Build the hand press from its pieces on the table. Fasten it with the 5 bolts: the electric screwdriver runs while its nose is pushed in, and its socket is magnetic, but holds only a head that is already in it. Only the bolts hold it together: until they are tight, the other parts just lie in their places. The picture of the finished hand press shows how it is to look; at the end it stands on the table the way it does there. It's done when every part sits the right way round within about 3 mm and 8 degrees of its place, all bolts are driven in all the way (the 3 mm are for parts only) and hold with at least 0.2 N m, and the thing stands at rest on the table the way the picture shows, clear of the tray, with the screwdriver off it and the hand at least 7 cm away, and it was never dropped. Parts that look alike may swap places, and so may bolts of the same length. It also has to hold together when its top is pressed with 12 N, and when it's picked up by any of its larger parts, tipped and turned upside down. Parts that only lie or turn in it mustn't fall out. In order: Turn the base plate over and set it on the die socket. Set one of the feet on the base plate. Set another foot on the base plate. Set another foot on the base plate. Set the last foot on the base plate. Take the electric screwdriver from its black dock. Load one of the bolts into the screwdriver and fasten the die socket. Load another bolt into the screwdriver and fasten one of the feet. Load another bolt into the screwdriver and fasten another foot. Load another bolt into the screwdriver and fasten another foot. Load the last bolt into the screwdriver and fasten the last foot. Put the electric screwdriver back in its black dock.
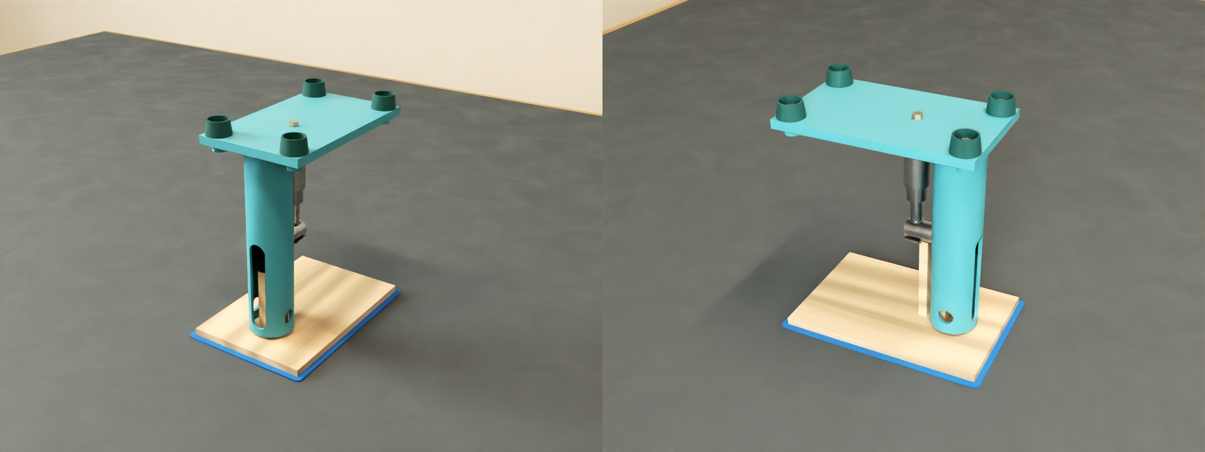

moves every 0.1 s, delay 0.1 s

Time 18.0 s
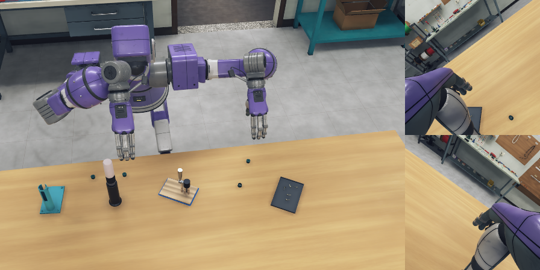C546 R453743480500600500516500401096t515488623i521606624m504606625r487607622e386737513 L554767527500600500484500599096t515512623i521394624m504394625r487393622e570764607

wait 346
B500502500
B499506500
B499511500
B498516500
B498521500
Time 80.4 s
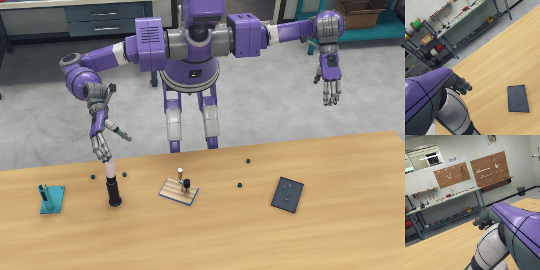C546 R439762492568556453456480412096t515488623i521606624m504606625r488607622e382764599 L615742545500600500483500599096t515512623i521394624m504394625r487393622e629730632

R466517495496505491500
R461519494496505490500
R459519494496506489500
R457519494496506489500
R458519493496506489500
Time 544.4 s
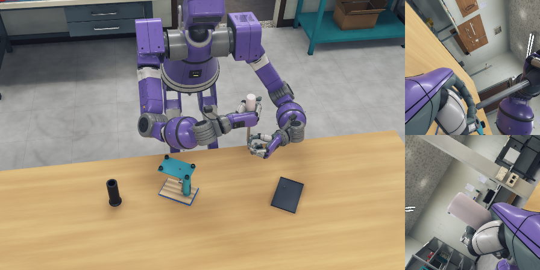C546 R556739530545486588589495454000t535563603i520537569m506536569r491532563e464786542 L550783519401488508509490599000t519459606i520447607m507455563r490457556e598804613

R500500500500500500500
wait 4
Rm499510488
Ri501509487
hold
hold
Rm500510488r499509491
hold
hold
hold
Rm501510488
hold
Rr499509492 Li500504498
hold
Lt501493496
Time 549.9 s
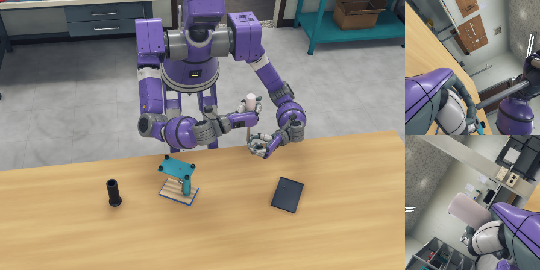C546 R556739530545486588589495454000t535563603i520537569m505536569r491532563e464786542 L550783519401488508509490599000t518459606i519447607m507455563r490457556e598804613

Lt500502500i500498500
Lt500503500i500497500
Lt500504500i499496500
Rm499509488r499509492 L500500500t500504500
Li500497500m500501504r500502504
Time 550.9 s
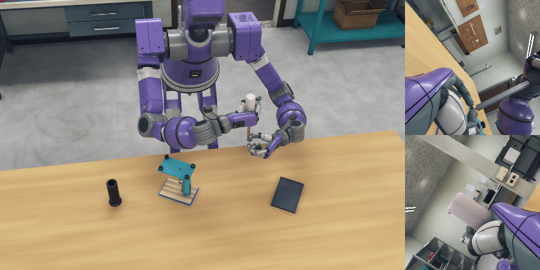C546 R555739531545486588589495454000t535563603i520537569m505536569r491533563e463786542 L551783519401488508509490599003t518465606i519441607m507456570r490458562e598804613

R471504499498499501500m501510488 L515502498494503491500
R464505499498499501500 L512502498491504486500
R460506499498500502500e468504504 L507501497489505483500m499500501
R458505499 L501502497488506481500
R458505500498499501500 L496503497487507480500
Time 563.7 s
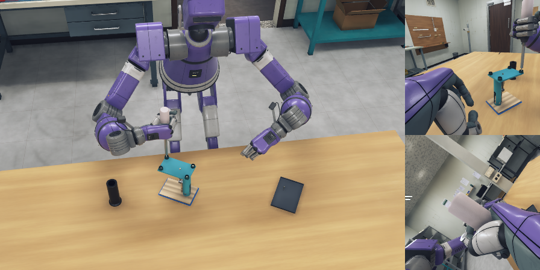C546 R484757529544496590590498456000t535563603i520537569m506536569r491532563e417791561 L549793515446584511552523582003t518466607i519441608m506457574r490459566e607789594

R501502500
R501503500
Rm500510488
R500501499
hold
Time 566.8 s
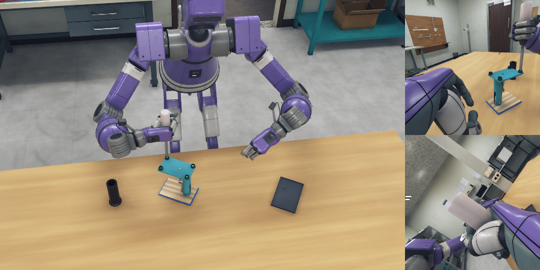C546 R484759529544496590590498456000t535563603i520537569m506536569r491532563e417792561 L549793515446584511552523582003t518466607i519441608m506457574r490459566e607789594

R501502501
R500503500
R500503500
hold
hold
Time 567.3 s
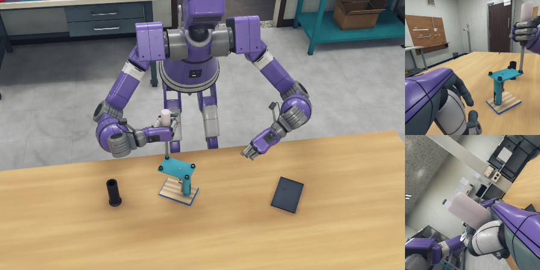C546 R485760529544497590590498456000t535563603i520537569m506536569r491532563e417792561 L549793516446584511552523582003t518466607i519441608m506457574r490459566e607789594

Rm499510488
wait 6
Rm500510489
Ri502509487
hold
hold
hold
hold
Rm501510488
hold
hold
hold
hold
R500503500
R500503499m500509488
R500503499
R500503499i501509487
Rm499510488
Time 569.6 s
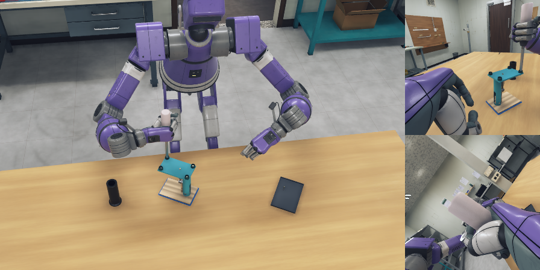C546 R485760529544497590590498456000t535563603i520537569m506536568r491532563e417792561 L549793516446584511552523582003t518466607i519441608m506457574r490459566e607789594

hold
hold
R501503500
hold
hold
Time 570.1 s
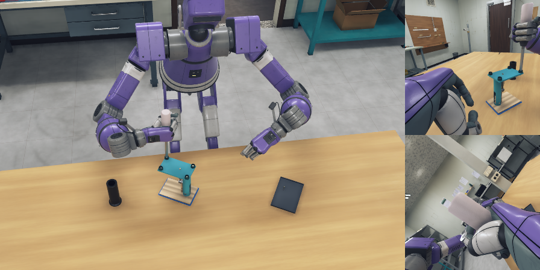C546 R485760530545498589589498455000t535563603i520537569m505536568r491532563e417792561 L549793516446584511552523582003t518466607i519441608m506457574r490459566e607789594

R500501500500500500500m500510489
hold
hold
hold
R500502499
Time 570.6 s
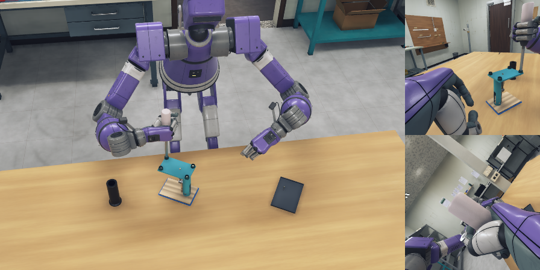C546 R485760530545499589589498455000t535563603i520537569m505536569r491532563e417792561 L549793516446584511552523582003t518466607i519441608m506457574r490459566e607789594

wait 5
Rr500509492
R500503499501499499500
hold
R500503499
R501503498501500499500
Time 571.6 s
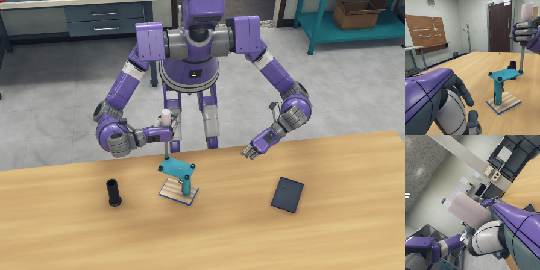C546 R485760530544498590590498456000t535563603i520537569m505536569r491532563e417792561 L549793516446584511552523582003t518466607i519441608m506457574r490459566e607789594

hold
Rr499509492
R500503499
hold
R501504499
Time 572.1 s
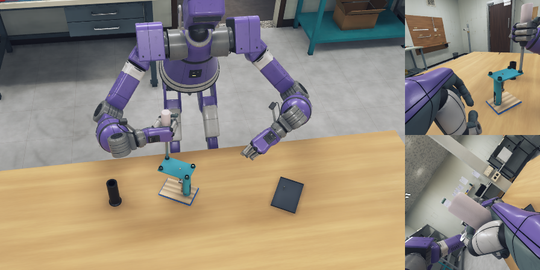C546 R485761529544498590590498456000t535563603i520537569m505536569r491532563e417792561 L549793516446584511552523582003t518466607i519441608m506457574r490459566e607789594

hold
hold
hold
R500503499r499509492
hold
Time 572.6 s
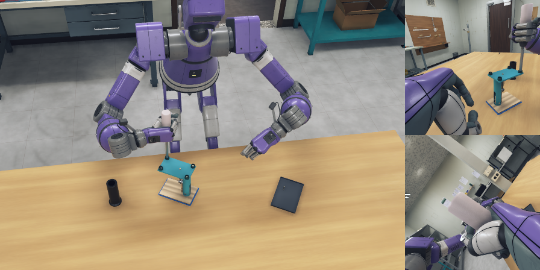C546 R485761529544498590590498456000t535563603i520537569m505536569r491532563e417792561 L549793516446584511552523582003t518466607i519441608m506457574r490459566e607789594

hold
R500503499
hold
R500504499m501509488
hold
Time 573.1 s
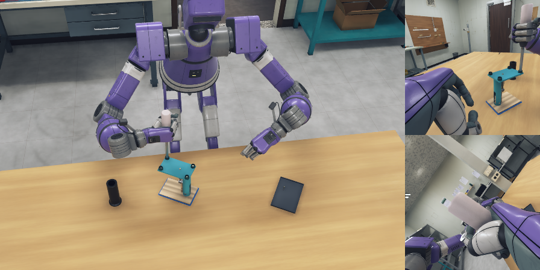C546 R485761529544498590590498456000t535563603i520537569m505536569r491532563e417792561 L549793516446584511552523582003t518466607i519441608m506457574r490459566e607789594

hold
R500500499500500500500
Ri501510487
R500501499m500510488
hold
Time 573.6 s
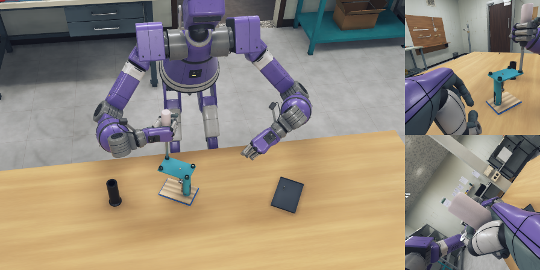C546 R485761530544499590590498456000t535563603i520537569m506536569r491532563e417792561 L549793516446584511552523582003t518466607i519441608m506457574r490459566e607789594

hold
Rm499509488r498509492
hold
hold
Rr499509492
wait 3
R500502499501500499500
R500503499r500509492
hold
R500504499
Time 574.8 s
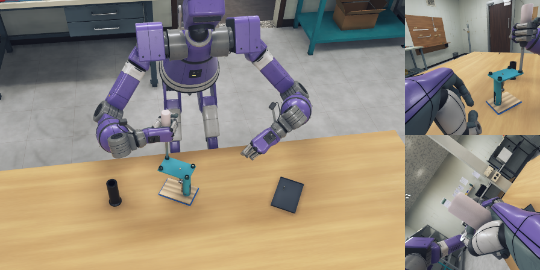C546 R485761529544498590590498455000t535563603i520537569m505536568r491532563e417792561 L549793516446584511552523582003t518466607i519441608m506457574r490459566e607789594

Rm500510489
hold
hold
hold
R500503499
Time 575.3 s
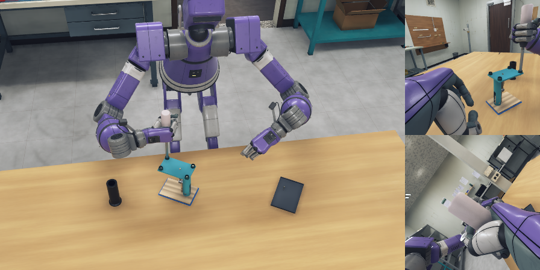C546 R485761529544498590590498456000t535563603i520537569m505536569r491532563e417792561 L549793516446584511552523582003t518466607i519441608m506457574r490459566e607789594

hold
Rm501510488
hold
hold
hold
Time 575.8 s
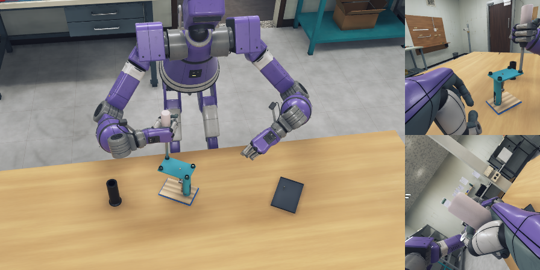C546 R485761529544498590590498456000t535563603i520537569m506536569r491532563e417792561 L549793516446584511552523582003t518466607i519441608m506457574r490459566e607789594

hold
hold
R500503499m500509488
hold
R501503499
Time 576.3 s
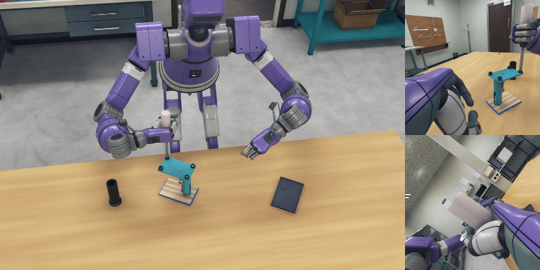C546 R485761529544498590590498456000t535563603i520537569m506536569r491532563e417792561 L549793516446584511552523582003t518466607i519441608m506457574r490459566e607789594

R501503499m499510488
Ri502509487
R500503499r499509491
R500504499
hold
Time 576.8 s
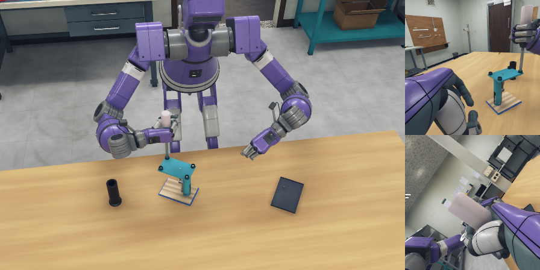C546 R485762529544498590590498456000t535563603i520537569m505536568r491532563e417792561 L549793516446584511552523582003t518466607i519441608m506457574r490459566e607789594

hold
hold
hold
R500502499501500500500i501510488m500510489
Rr499509492
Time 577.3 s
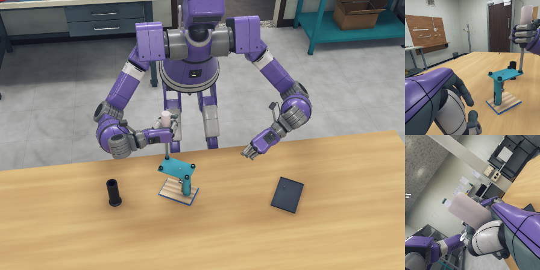C546 R485762529544498590590498456000t535563603i520537569m505536568r491532563e418793561 L549793516446584511552523582003t518466607i519441608m506457574r490459566e607789594

R500503499
Rm500510489
hold
L501501499
R500501499r499509492 L505504498499503499500
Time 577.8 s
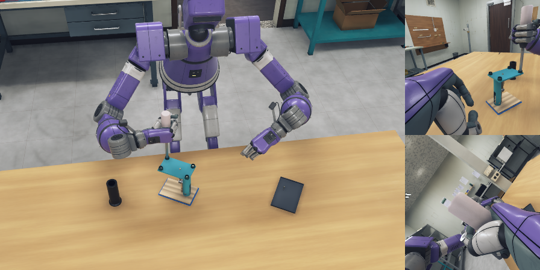C546 R485762529544498590590498456000t535563603i520537569m505536568r491532563e417792561 L549793516446584511552523582003t518466607i519441608m506457574r490459566e607789594

R500500498 L511509496497506497500
R500498498 L519515493494510495500
R500496498 L526519491493513494500
R500495498 L531523490492515493500
R499492498 L532525491491517492500
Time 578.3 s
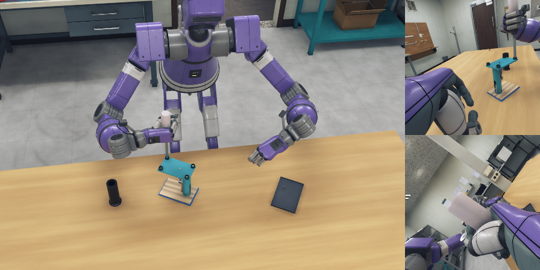C546 R485761529544497590590499456000t535563603i520537569m505536568r491532563e418792561 L559800512454588512567526570003t518466607i519441608m506457574r490459566e607788591

R499489500 L533526491491518491500
R499488500 L533525491491517491500
R500486500 L534526490491517491500
R501486500 L535526490490517491500
R501489500 L533525490490517491500
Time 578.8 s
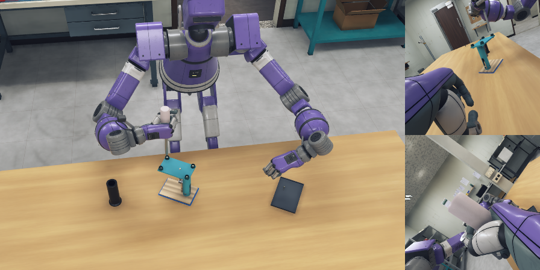C546 R484755529544497590590498456000t535563603i520537569m505536568r491532563e417790559 L578814507471595508588523540003t518466607i519441608m506457574r490459566e604784582

R500493500 L532525491491517491500
L525525492492515492500
Rr499509493 L519524494493512493500
L511519496496508495500
L505513498498504497500
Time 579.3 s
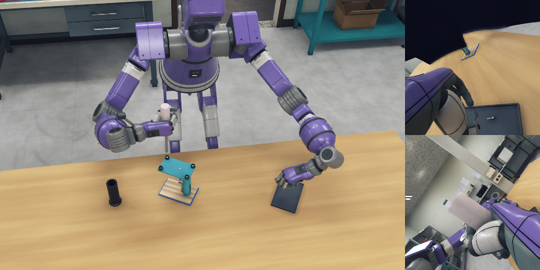C546 R485752528544497590590498456000t535563603i520537569m505536569r491532563e418789558 L592827503485599500598515512003t518466607i519441608m506457574r490459566e599775570

hold
L501502500
hold
hold
hold
Rr500509492
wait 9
Rr499509491
Rm501510489
hold
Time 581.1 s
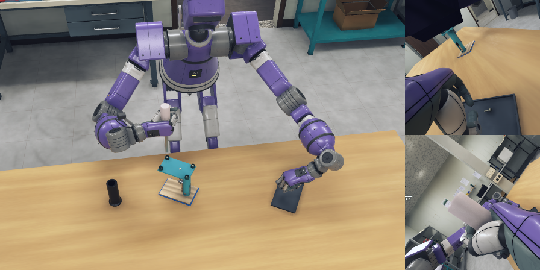C546 R485752529544496590590498456000t535563603i520537569m505536569r491532563e418789558 L593830503486599499599514510003t518466607i519441608m506457574r490459566e597774568

hold
hold
Rm500510489
hold
hold
hold
Ri502509487
Rr499509492
hold
hold
hold
hold
Rm499510489
hold
hold
hold
hold
hold
hold
Rm500510489
hold
hold
Ri501509487m501510488
hold
hold
hold
hold
hold
hold
hold
hold
Rm500510488
hold
hold
hold
hold
hold
hold
hold
Rm499510489
Rr500509492
hold
hold
hold
hold
Rm500510488
hold
Rr499509492
Rm501510488
hold
hold
hold
hold
hold
hold
hold
hold
Rm500510489
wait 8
Rm499510488
hold
L499501501t499502500i499497500
L499503503
L498506506t500502500
L497509508
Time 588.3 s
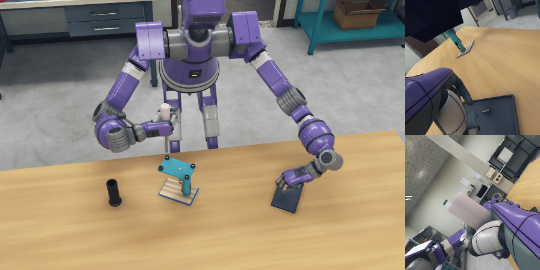C546 R485752528544496590590498456000t535563603i520537569m505536569r491532563e418789558 L592831503486599499599514510006t517468607i518438608m506457574r490459566e598775568

Rm500510488 L497511508
L498511506
L498509504
Rm501510488 L499506502
L500503500
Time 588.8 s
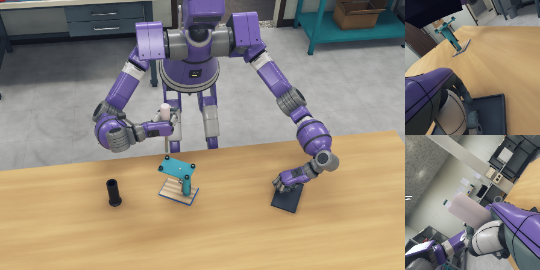C546 R485752529544496590590498456000t535563603i520537569m505536568r491532563e418789558 L591836507486599499599514510006t518468607i518438608m506457574r490459566e599780573

hold
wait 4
L500501500
L500502501
L500502500
L501503500
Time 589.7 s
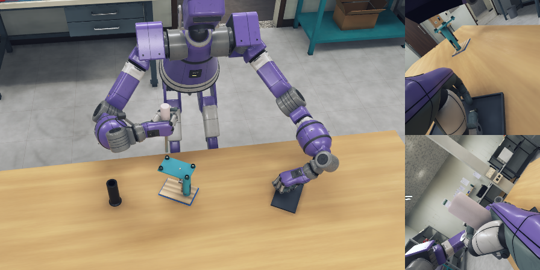C546 R485752529544497590590498456000t535563603i520537569m506536568r491532563e418789558 L591837507486599499599514510006t518468606i518438608m506457574r490459566e598780573

Rm500510489 Lt500497500i501504499
Lt500498500i501503499m500500499
Lt500496499i501505498m500500497r500500498
L499502501t501494498i501506497r500500497
Lm501500497r500500497
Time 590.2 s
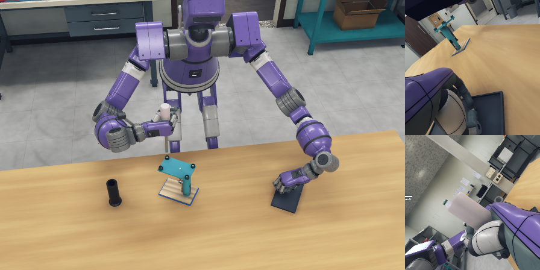C546 R485752529544497590590498456000t535563603i520537569m506536569r491532563e418789558 L591837506487599499599514510001t518465605i519441607m506457573r490459565e598780572

L500502500t500496499i500504499m501500497r500500497
Lt500499500i500501500m500500497r500500497
Lt500498500i500502500m500500497
Rm499510488 L500502500t500499500i500501501m500500497r500499497
hold
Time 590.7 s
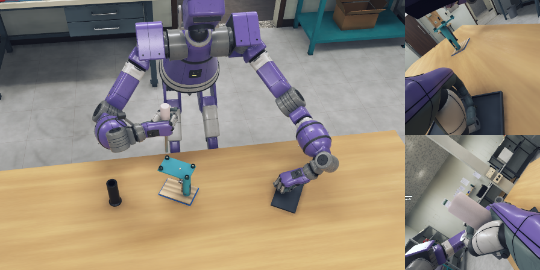C546 R484752529544497590590498456000t535563603i520537569m506536569r491532563e418789558 L591838506486599499599514510000t518460604i519446605m506457568r490459561e598780572

Lm500499499
Lt500498500i501503499
L500503500
L502503501t500497500i501504498
Rm500510488 L504503501500500498500t500497500i500504498m500500499r500499499
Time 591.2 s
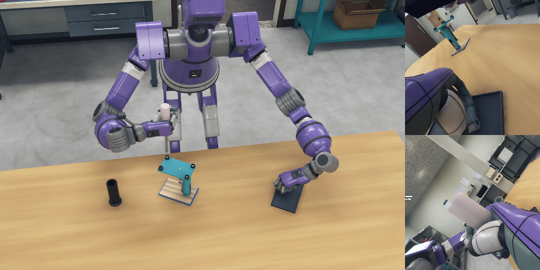C546 R485752529544497590590498456000t535563603i520537569m505536569r491532563e418789558 L591838506486599499599514510000t518459604i520446607m507456566r490458558e598780572

L505503501500500496500i500505498m500500498
L505503501500500496500r500499499
Ri502509488m501510488 Lt500500501i500503499
Lm500500501r500501501
Lm500500502r500501502
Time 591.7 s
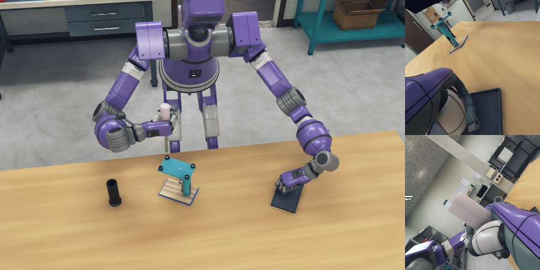C546 R484752529544497590590498456000t535563603i520537569m505536568r491532563e418789558 L593838507491600499599509510000t518459604i519446607m507456564r490457557e599780573

L501503501m500500503
hold
Lr500500501
Le488510497
hold
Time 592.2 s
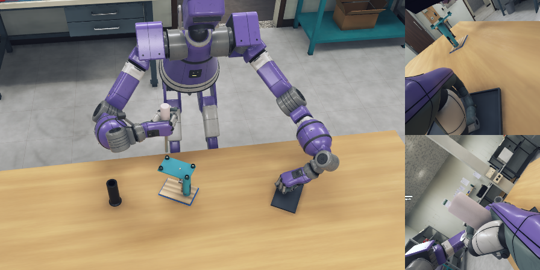C546 R484752529544497590590498456000t535563603i520537569m506536569r491532563e418789558 L593838507491600499599509510000t518459604i519446607m507456567r490458559e599780573

Lt500499500i501503498
hold
hold
Ri501509487m500510488
hold
